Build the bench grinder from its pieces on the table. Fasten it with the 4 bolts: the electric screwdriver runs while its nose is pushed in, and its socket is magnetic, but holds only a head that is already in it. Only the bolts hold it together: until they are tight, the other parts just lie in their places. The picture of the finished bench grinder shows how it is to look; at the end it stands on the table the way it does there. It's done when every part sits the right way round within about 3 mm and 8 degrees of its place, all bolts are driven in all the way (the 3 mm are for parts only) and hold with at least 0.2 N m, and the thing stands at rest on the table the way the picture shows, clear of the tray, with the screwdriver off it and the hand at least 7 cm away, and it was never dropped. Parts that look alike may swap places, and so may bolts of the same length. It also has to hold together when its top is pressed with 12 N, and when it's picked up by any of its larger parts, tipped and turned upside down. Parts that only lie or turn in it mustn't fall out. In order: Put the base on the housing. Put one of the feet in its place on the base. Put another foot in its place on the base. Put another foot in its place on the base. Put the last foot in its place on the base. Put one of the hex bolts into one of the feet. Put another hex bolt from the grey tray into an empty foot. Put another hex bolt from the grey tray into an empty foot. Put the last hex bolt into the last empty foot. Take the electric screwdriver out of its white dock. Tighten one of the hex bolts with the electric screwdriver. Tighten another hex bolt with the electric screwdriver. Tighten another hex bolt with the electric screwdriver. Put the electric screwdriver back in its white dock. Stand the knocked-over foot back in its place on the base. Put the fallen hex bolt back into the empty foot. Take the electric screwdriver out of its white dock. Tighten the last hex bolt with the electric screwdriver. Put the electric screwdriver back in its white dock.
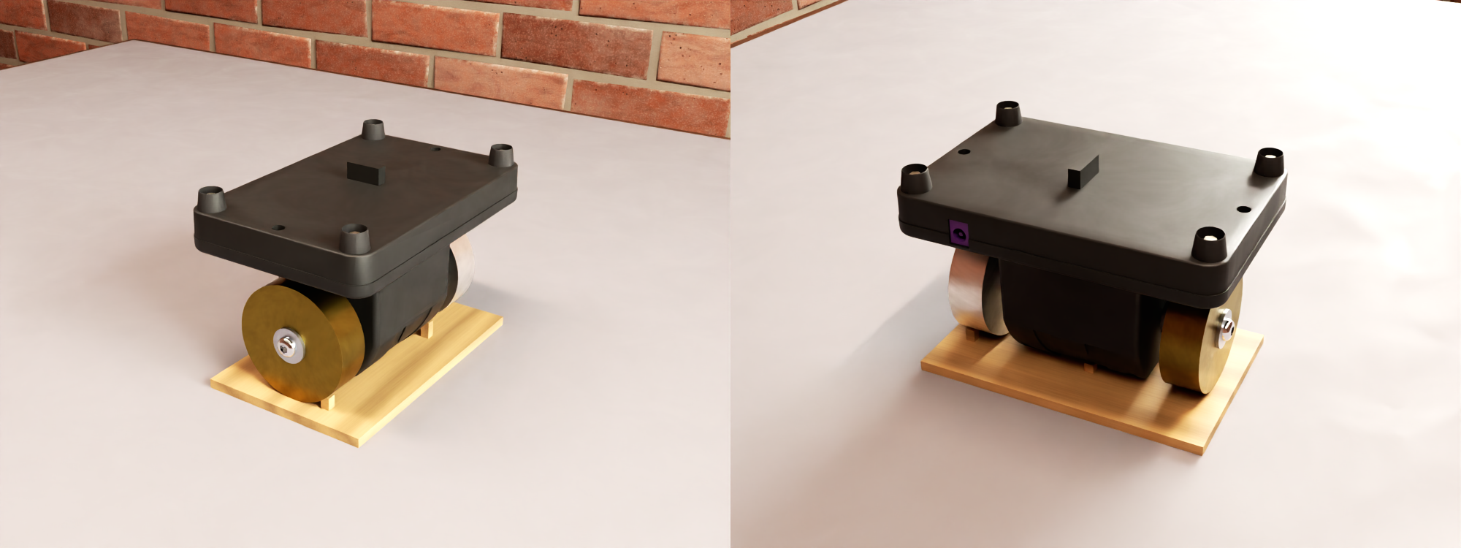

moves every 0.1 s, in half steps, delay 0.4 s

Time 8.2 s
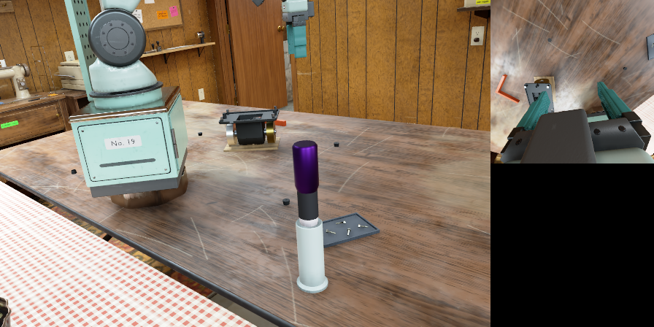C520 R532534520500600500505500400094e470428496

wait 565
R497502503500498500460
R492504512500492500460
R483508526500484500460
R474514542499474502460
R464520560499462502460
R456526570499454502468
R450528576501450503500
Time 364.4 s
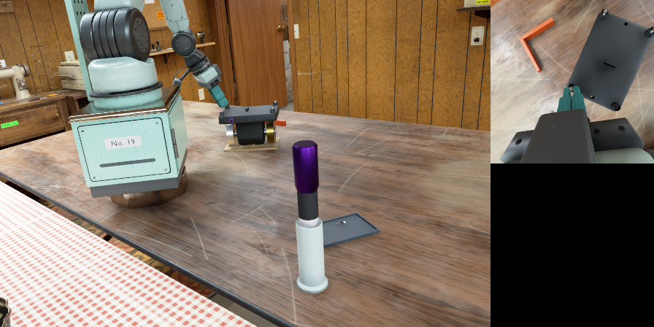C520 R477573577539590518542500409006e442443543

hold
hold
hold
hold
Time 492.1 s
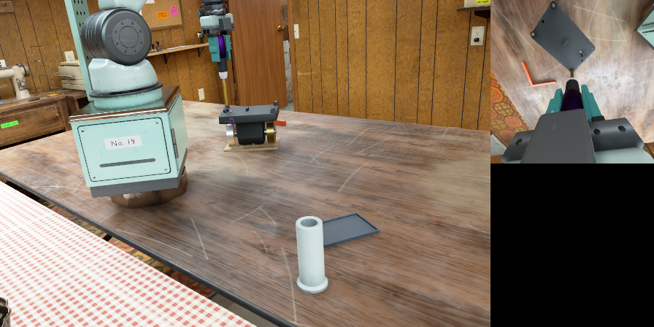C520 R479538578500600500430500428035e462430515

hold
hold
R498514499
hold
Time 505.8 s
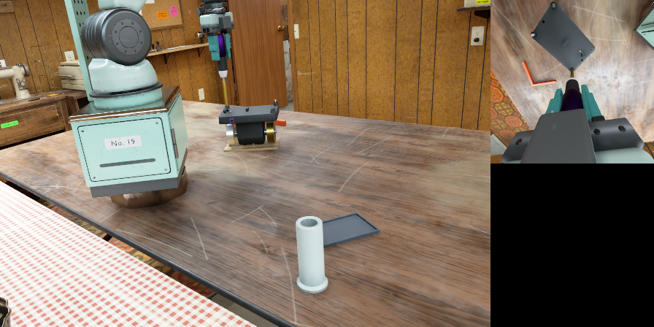C520 R479537578500600500430500429035e462430515

R501466498
R503466499
R500470500
R499480502
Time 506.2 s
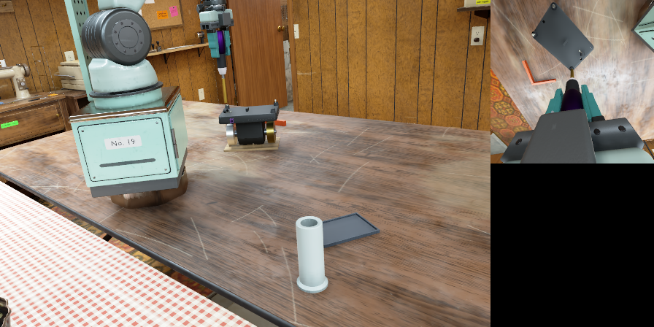C520 R479534578499600500430500428035e461429513

hold
hold
hold
hold
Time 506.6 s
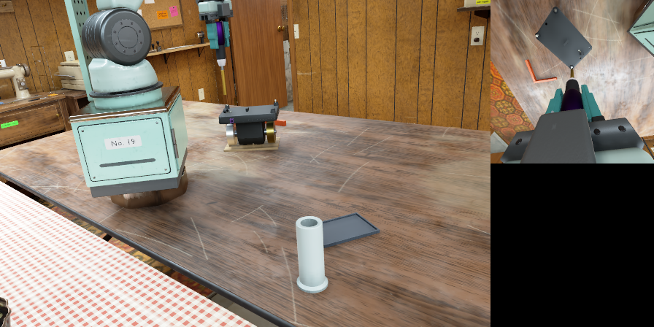C520 R479527578500600500430500428035e459427511

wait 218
R500500500
R500502500
R500506500
R500508500
R501508498
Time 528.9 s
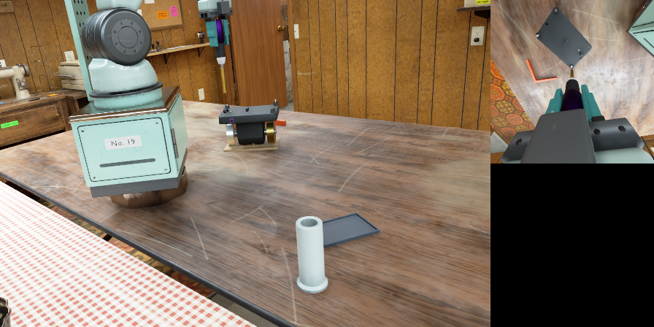C520 R479527578500600500430500429035e458427511

R501508498
R500510500
R500510500
R502508501
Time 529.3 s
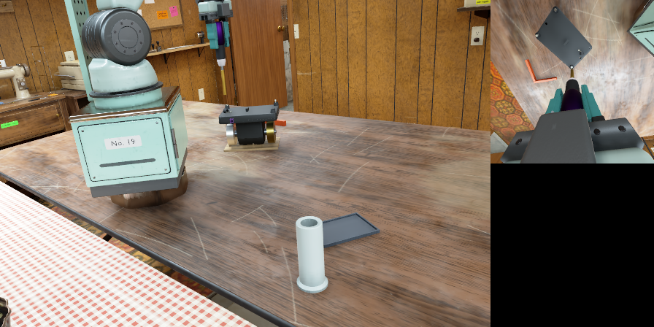C520 R479528578500600500430500429035e459427511

R502508501
R502510501
R500510500
R500508500
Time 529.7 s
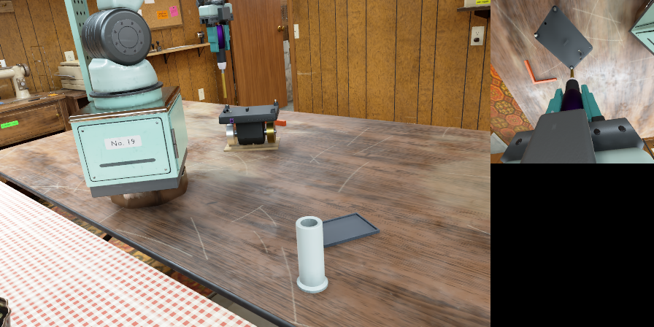C520 R480531578500600500430500429035e460428512

R500508500
R500508500
R500506500
R500504500
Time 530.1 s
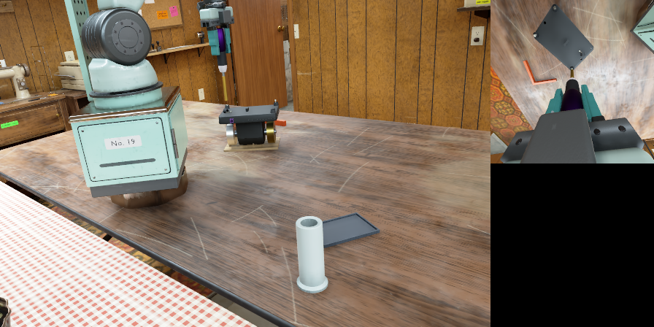C520 R480533578500600500430500428035e461429513

R500506500
R500506500
R500506500
R500506500
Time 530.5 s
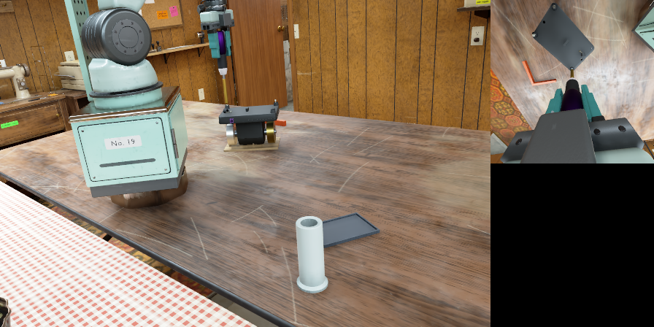C520 R480535578500600500430500428035e461429514

R500504500
R500504500
hold
R498506499
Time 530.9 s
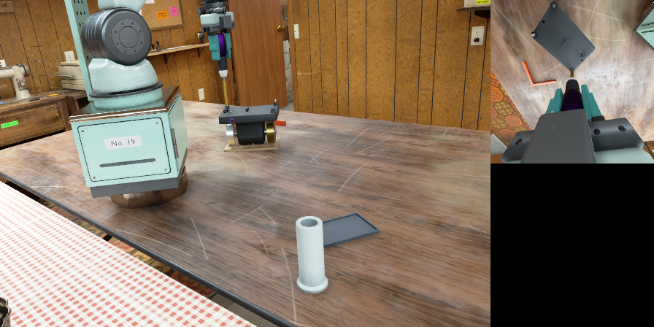C520 R480537578500600500430500428035e462430515

R498506499
R500506500
R500506500
hold
